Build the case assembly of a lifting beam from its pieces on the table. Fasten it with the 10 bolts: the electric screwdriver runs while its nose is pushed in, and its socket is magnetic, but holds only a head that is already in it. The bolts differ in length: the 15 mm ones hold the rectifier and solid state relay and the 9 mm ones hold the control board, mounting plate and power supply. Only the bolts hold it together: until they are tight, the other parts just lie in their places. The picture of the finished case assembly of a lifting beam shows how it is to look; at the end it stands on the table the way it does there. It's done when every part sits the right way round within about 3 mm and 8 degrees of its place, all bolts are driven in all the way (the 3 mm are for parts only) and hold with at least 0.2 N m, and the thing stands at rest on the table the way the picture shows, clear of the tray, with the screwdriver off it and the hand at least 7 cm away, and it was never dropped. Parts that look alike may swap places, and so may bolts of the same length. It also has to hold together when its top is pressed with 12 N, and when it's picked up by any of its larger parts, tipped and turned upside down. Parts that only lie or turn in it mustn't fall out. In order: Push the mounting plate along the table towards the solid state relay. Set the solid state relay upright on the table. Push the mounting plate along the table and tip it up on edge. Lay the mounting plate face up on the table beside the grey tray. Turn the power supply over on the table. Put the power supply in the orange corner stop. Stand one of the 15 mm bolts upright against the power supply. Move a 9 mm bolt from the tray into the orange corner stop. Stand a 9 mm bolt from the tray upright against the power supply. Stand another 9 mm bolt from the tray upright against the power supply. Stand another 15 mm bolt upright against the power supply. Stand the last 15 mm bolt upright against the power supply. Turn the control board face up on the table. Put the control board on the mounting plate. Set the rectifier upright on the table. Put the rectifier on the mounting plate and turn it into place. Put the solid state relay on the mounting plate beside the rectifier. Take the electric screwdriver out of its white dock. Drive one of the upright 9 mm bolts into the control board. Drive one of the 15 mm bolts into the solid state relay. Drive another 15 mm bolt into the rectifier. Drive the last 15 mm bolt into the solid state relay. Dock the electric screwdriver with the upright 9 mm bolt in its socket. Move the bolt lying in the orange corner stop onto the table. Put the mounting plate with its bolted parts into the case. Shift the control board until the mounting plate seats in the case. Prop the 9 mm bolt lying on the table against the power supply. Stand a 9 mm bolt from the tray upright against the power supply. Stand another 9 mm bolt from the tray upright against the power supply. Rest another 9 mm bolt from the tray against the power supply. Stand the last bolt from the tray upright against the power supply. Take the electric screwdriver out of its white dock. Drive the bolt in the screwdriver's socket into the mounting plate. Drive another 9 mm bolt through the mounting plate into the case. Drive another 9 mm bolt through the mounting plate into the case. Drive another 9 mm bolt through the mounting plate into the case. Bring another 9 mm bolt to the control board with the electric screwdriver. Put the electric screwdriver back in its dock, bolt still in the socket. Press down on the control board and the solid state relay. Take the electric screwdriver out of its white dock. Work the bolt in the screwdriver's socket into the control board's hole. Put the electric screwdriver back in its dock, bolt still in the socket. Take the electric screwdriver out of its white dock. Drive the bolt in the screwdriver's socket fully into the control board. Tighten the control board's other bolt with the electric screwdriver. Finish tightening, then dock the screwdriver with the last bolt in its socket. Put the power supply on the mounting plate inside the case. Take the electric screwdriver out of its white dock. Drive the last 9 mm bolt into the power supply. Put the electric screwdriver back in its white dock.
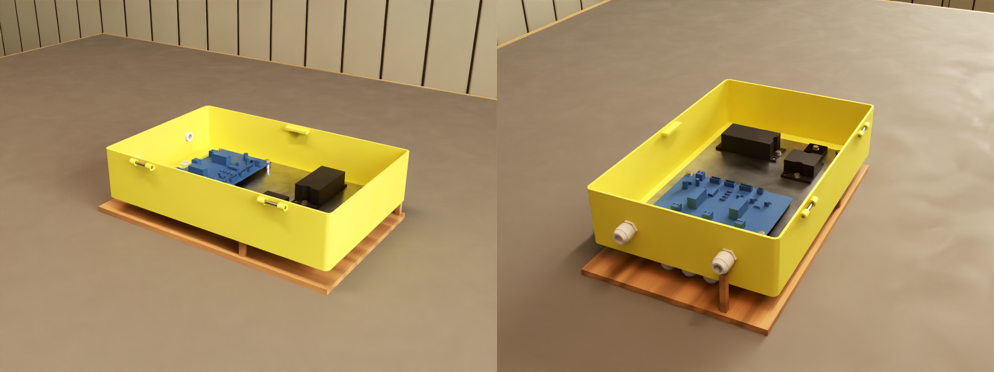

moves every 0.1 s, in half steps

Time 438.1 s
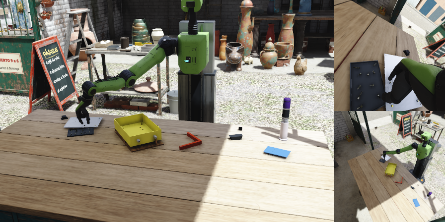C521 R373694717519597487419523554024t515519624i515574626m506544574r490540566e435642765

R499504503498504501500
hold
R500504500
R502506499
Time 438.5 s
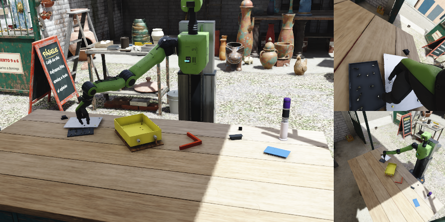C521 R373694717519597487420523555024t515519624i515574626m506544574r490540566e435642765

R502508499
R500508500500498500500
R501508502
R501508502
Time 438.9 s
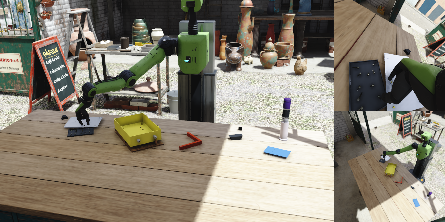C521 R373696717519597487419523555024t515519624i515574626m506544574r490540566e435643765

R502508499
hold
hold
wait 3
Ri500501499
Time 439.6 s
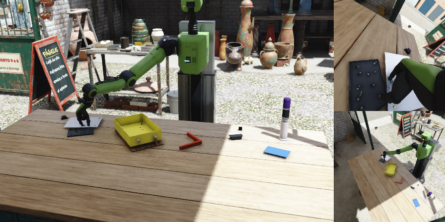C521 R373697717519597487419523554024t515519624i515574626m506544574r490540566e435643765

R501500502i499501499
R501500502500504500500i499501500
R504500503500506500500
R504500503500506500500
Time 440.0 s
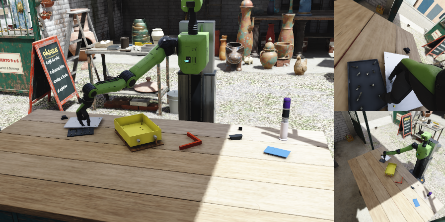C521 R374697717518597486421523557025t515519624i515575625m506544574r490540566e435643765

R505500502500506500500
R505502502500506500500i500499500
R505502502500506500500
R505500502500506500500
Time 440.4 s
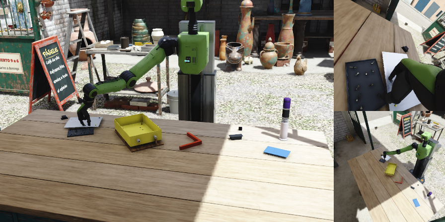C521 R374697718517597485423523560025t515519624i515574625m506544574r490540566e436644766

R505500502500506500500
R505500502500506500500
R505500502499506498500
R505500502499508498500
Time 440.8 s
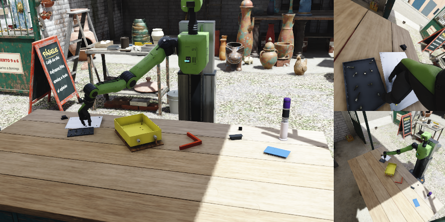C521 R375697718517597485426523563025t515519624i515574625m506544574r490540566e436645766

R503498501500508500500
R504500503500506500500
R504500503500504500500
hold
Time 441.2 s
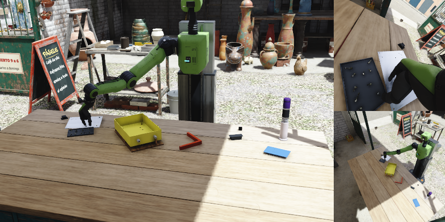C521 R376697718516597484429523566025t515519624i515574625m506544574r490540566e436645766

R500500500
Ri500501500
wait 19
Ri500500501
hold
hold
Ri500501500
hold
hold
hold
hold
hold
Ri500501499
hold
hold
Ri499501500
hold
hold
hold
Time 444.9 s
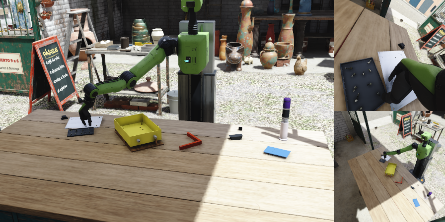C521 R376697718516597484429523566025t515519624i515575625m506544574r490540566e436645766

hold
hold
hold
Ri501500501
hold
Ri501499501
Ri500499500
hold
hold
hold
hold
hold
Ri499501500
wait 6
Ri500501499
hold
hold
hold
Ri500500501
hold
hold
hold
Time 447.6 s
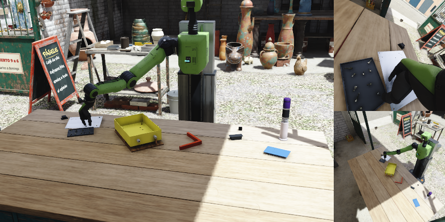C521 R376697719516597484429523566025t515519624i515574626m506544574r490540566e436644766

hold
hold
hold
hold
hold
hold
hold
hold
hold
hold
hold
hold
hold
Ri500500499
hold
hold
hold
Ri500500501
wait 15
R496498495497496499500
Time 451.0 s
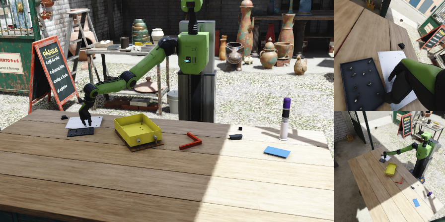C521 R376697719516597484429523566025t515519624i515574626m506544574r490540566e436645766

R491498491497494499500
R492498493
hold
R497498499500498500500
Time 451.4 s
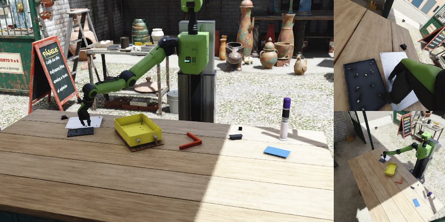C521 R375697717517597484427524564025t515519624i515574626m506544574r490540566e436643765

hold
hold
R502500499
hold
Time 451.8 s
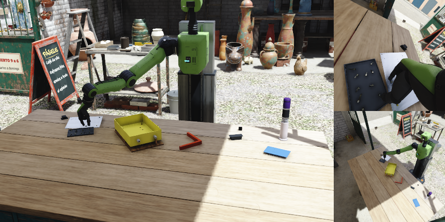C521 R375697717518597484426524563025t515519624i515574626m506544574r490540566e435643765

hold
R500504500
R502508499
R502508499
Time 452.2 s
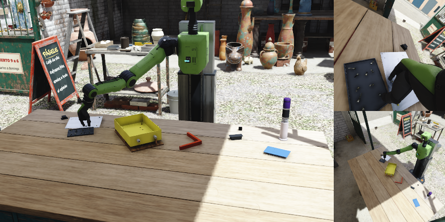C521 R375698717518597484426524563025t515519624i515574626m506544574r490540566e436643765

R500506500
hold
R500500500
hold
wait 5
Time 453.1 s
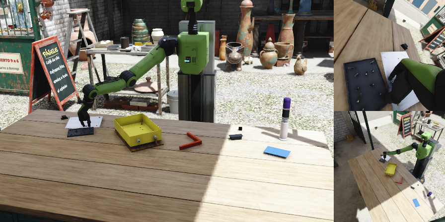C521 R375698717518597484426524563025t515519624i515574626m506544574r490540566e436643765

R503500501500502500500
R504500503501504502500
R504500505
R504500505
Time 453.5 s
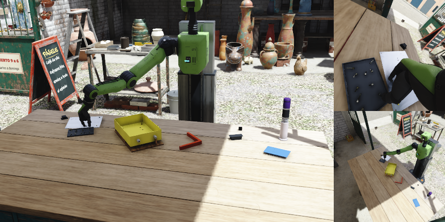C521 R375698718516597484427523565025t515519624i515574626m506544574r490540566e436644765

R506502504502502499500
hold
R505502502502502499500
R506502504502504499500
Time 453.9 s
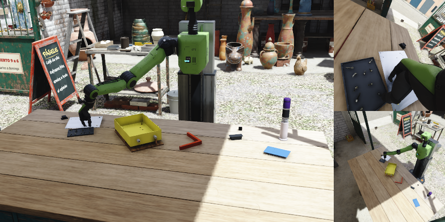C521 R376698718516597484428523566025t515519624i516574626m506544574r490540566e436645766

R508502503i499500499
R508502503
R508502503502502499500i498500499
R506502504i498499500
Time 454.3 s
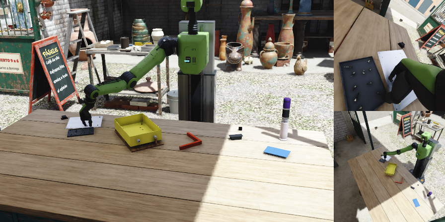C521 R377698719516597484429522567025t515519624i515575625m506544574r490540566e436645766

R506502504502502499500
R506502504
R507502506502504499500
R507502506
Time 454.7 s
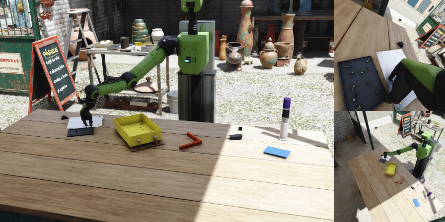C521 R377698719516598485430522568025t515519624i515574625m506544574r490540566e437646767

R508502503
R508502503500502500500
Ri499500501
R506502504502502499500
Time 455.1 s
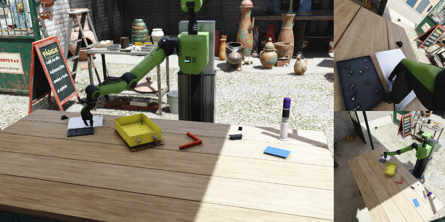C521 R378698720515598485430521569025t515519624i515574626m506544574r490540566e437647767

R507502506502502499500
R507502506
R506502504502502499500
R506502504
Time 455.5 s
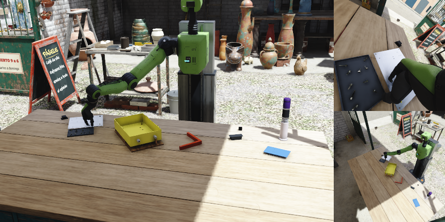C521 R379698721515598486431520569025t515519624i515574626m506544574r490540566e437648768

R503500501i499500499
R499494498
R498486496
R498476496
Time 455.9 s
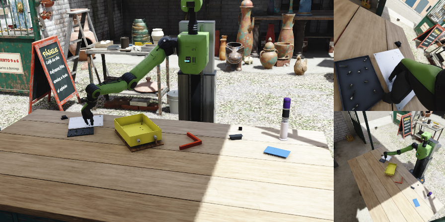C521 R379697720515598486431521570025t515519624i514574625m506544574r490540566e437647768

R497466499i501501500
R497462499
R500474500
hold
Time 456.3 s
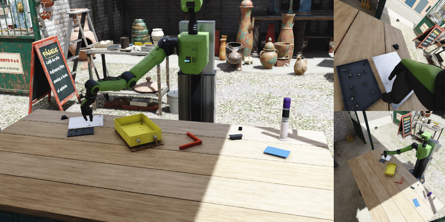C521 R379691720515598486431521570025t515519624i515575625m506544574r490540566e436646768

hold
hold
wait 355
R500488500e500490500
R500472500e500472500
